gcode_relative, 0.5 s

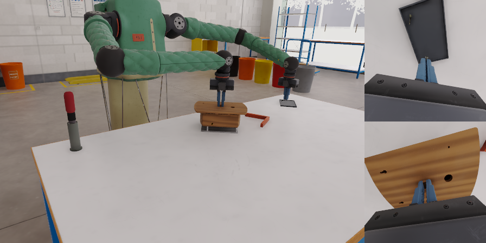R 665 140 120, 0 0 -100, 65 76 0, 8. L 609 742 53, -1 0 -100, 98 22 -1, 2. Camera 1578 -705 477, -78 53 -34, 56 83 1

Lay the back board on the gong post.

T1 G91 G1 X0.1 Y-0.2 Z-6.2 A0.3 B-0.2 C-0.5 S0.4
T2 G91 G1 X0.0 Y0.1 Z0.0 A0.0 B0.0 C0.0 S0.3
